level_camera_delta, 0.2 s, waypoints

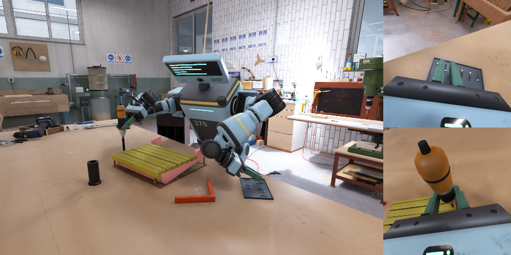R -318 210 968, -50 56 -66, -80 0 60, 35. L 247 358 762, 86 50 -5, -6 0 -100, 13. Base. Camera 1153, 0 22 98, 100 0 0

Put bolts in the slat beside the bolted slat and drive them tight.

R500501500500500500465 L500500500
